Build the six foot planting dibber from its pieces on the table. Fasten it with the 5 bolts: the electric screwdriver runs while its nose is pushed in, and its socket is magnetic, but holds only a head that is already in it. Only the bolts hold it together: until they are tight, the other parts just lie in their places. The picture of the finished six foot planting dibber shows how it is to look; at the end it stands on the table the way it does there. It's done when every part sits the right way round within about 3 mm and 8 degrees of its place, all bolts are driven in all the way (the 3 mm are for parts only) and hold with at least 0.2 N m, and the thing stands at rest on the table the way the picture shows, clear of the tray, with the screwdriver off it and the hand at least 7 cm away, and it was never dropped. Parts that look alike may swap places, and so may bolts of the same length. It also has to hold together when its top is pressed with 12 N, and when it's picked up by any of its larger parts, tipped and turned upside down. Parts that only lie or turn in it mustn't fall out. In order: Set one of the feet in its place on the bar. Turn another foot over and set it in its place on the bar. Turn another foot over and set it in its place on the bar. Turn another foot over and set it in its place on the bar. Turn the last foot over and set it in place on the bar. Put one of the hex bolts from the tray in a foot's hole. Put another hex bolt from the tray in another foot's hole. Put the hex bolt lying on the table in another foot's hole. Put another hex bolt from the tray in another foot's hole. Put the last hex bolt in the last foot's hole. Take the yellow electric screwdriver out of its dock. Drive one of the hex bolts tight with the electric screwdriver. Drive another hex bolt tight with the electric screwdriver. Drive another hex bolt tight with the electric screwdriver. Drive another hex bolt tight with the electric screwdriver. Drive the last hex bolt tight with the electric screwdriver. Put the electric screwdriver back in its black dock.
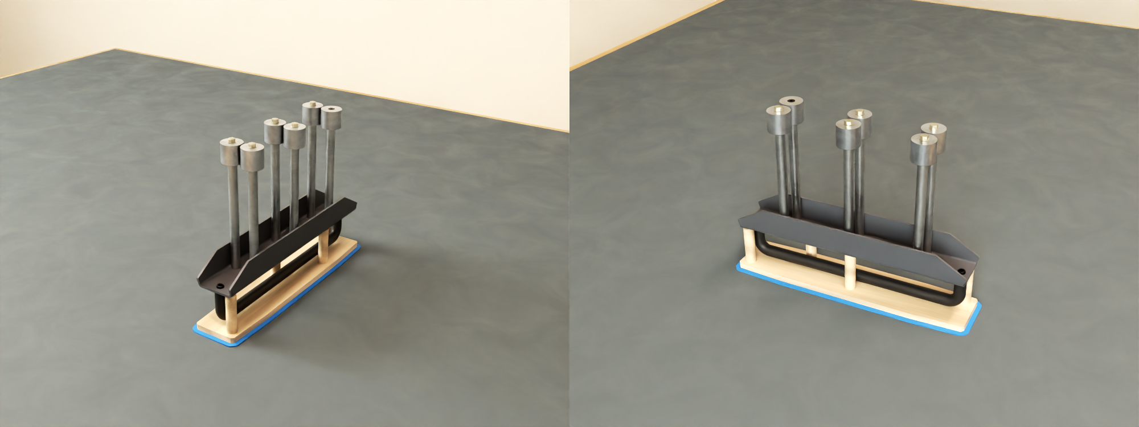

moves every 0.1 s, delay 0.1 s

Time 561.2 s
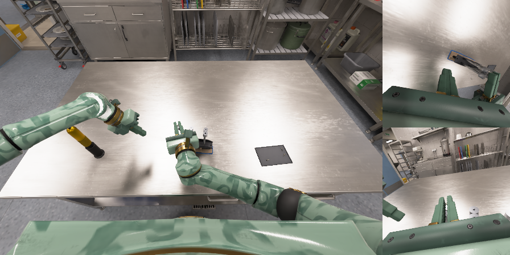C554 R486626343475518595597499526006e567610264 L452636336550587506586450509000e384573275 E500555

R499502500
R500502500
R500502500
hold
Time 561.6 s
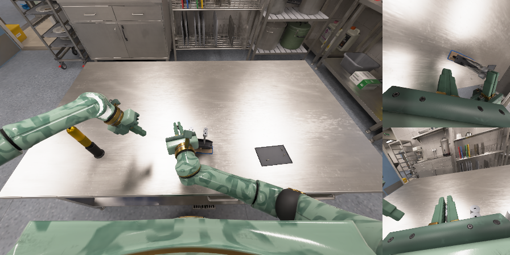C554 R485627344475518595597499526006e566610264 L452636336550587506586450509000e384573275 E500555

R500502499
R500500500
hold
hold
hold
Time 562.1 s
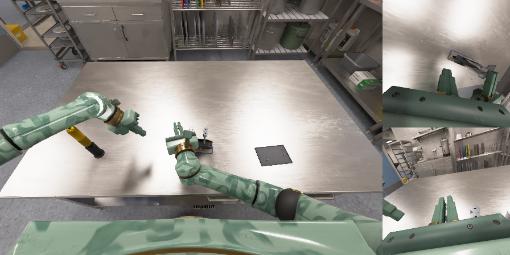C554 R485627343475518595597499526006e566610264 L452636336550587506586450509000e384573275 E500555

hold
hold
hold
hold
hold
hold
hold
hold
hold
hold
hold
hold
hold
hold
hold
hold
hold
hold
hold
hold
hold
hold
hold
hold
hold
hold
hold
hold
hold
hold
hold
hold
hold
hold
hold
hold
hold
R500500499
hold
hold
R500501499
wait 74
R499501500499500500514
